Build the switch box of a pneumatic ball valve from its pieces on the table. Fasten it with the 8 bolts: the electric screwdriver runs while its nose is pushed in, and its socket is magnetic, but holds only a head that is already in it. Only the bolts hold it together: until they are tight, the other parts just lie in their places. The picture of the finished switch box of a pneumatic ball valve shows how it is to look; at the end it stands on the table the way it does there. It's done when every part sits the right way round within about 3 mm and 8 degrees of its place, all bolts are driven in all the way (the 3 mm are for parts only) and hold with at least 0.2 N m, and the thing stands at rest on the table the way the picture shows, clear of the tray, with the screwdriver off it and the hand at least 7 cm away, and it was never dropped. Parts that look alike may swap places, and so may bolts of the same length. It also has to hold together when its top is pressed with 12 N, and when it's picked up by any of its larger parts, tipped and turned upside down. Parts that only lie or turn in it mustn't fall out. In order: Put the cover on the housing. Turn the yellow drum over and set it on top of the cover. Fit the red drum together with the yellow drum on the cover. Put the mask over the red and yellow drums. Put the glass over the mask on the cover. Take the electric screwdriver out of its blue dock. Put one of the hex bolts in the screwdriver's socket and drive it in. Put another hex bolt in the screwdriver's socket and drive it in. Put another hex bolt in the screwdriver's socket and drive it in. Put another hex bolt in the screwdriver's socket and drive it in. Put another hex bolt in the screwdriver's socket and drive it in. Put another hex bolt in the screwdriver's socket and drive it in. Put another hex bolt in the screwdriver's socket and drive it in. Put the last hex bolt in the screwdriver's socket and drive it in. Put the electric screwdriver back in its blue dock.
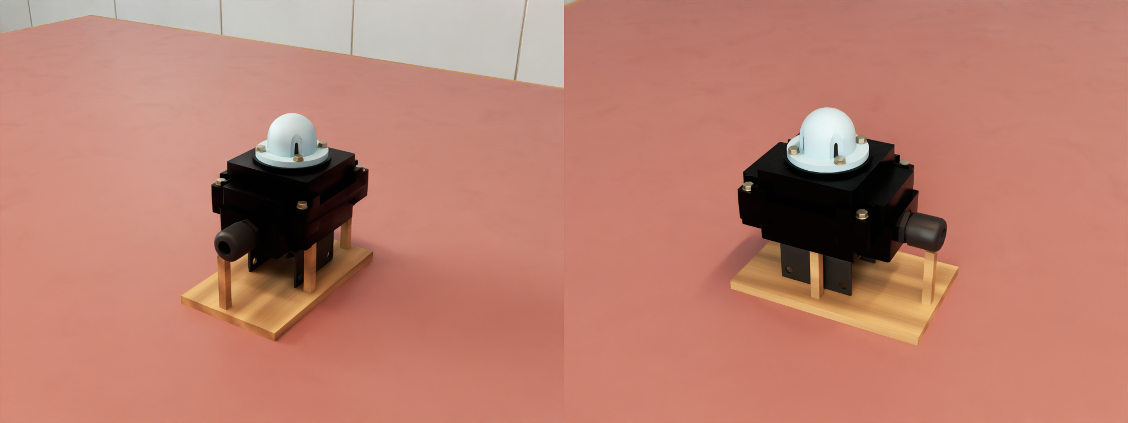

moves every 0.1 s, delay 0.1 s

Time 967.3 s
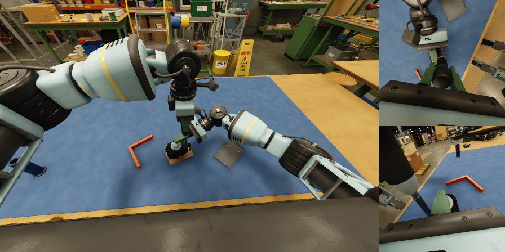C550 R483614323414529459457500590000e584588291 L495585320501600500508500400035e422538296 E496550

hold
hold
hold
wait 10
L500501500
L500503500
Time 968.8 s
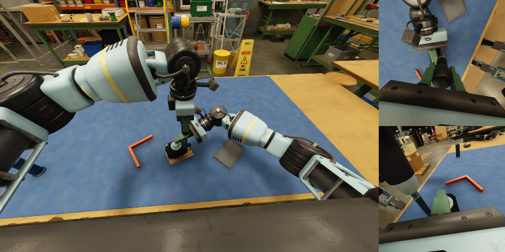C550 R483614322414529459457500590000e584588291 L495584320501600500508500400035e422541296 E496550

L500504500
L500503501
L500503501
L500503500
L500504500
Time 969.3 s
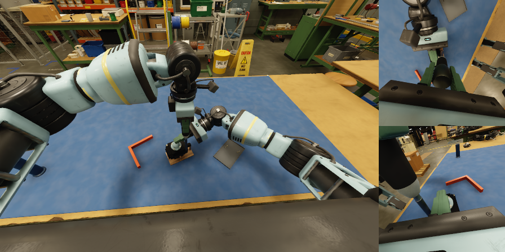C550 R483614322414530459457499590000e584588291 L495586320501600500508500400035e422542296 E496550

L500505501
hold
L500504500
L500505500
hold
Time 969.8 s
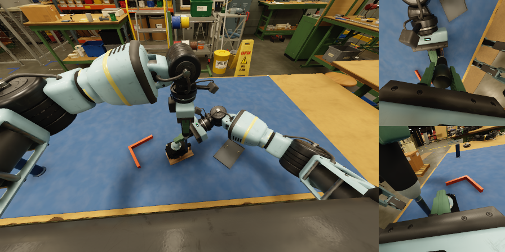C550 R483614323414530459457499590000e584588291 L495586320501600500508500400035e422542296 E496550

hold
hold
L500505501
hold
hold
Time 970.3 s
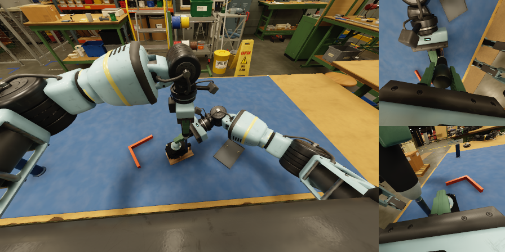C550 R483614323414530459457499590000e584588291 L495587320501600500508500400035e422542296 E496550

hold
L500505500
hold
hold
L500505501
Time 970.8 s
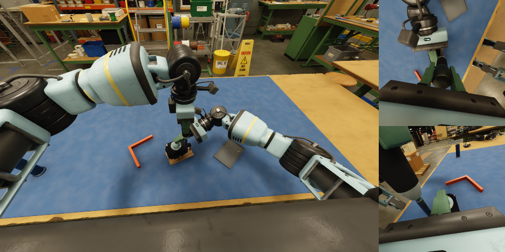C550 R483614323414530459457499590000e584588291 L495587320501600500508500400035e422542296 E496550

hold
hold
L500505500
hold
hold
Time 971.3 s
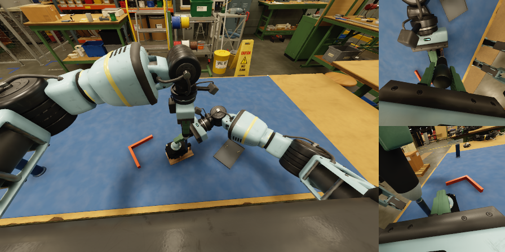C550 R483614323414530459457499590000e584588291 L495587320501600500508500400035e422542296 E496550

L500505501
hold
hold
L500505500
hold
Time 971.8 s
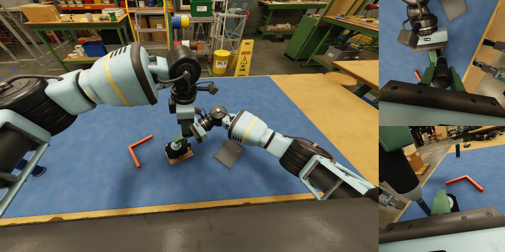C550 R483614323414530459457499590000e584588291 L495587320501600500508500400035e422543296 E496550

L500506501
hold
hold
hold
hold
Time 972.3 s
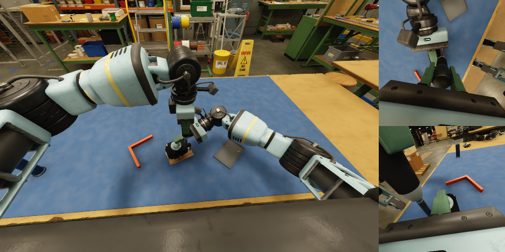C550 R483614323414530459457499590000e584588291 L495588320501600500508500400035e422543296 E496550

hold
hold
L500505500
L500506500
hold
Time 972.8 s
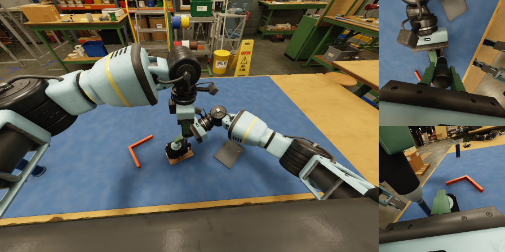C550 R483614322414530459457499590000e584588291 L495588320501600500508500400035e422543296 E496550

hold
hold
hold
hold
hold
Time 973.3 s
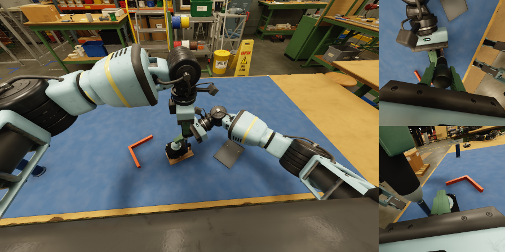C550 R483614322414530459457499590000e584588291 L495588320501600500508500400035e422543296 E496550

L500506501
hold
hold
hold
hold
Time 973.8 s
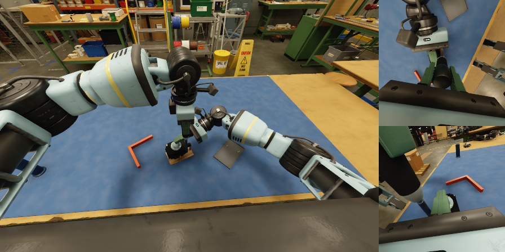C550 R483614323414530459457499590000e584588291 L495588320501600500509500400035e422543296 E496550

hold
hold
hold
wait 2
Le501516499
hold
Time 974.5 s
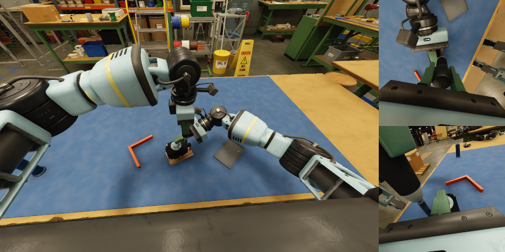C550 R483614323414530459457499590000e584588291 L495588320501600500508500400035e422543296 E496550

hold
hold
hold
hold
hold
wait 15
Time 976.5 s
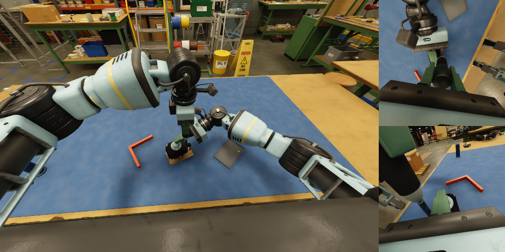C550 R483614323414530459457500590000e584588291 L495589320501600500508500400035e423547296 E496550

hold
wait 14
L500504501
L499502501
L499498500
L500493500
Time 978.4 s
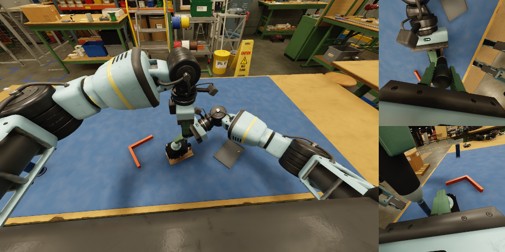C550 R483614323414530459457500590000e584588291 L495588320501600500508500400035e423547296 E496550

R501503500 L500487500e500488501
R503497500500500498514 L500478500e500476500
R509488503500500498509 L499475500
R517477508500500498500 L500473500
R526474511496502496500 L500481499e501485499
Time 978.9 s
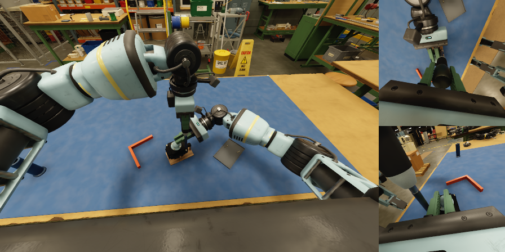C551 R484612323414531459457500590013e586586291 L495580320501600500508500400035e423539296 E496550

R533470514492504492500 L500487500
R537474514488506487500 L500493500e500491499
R537480513484509483500
R534487510481511480500
R530494508480513478500
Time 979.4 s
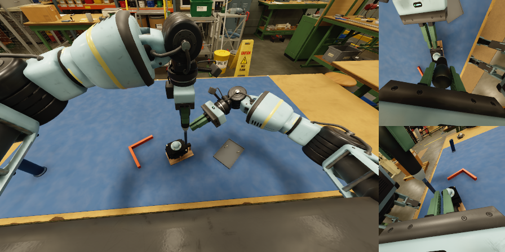C551 R502598330417540461468524592008e597574293 L495574320501600500508500400035e423534296 E496550

R525499507480515478500
R522501505481516478500
R521504504482517479500
R520506503482518479500e510479501
R518508502483519479500
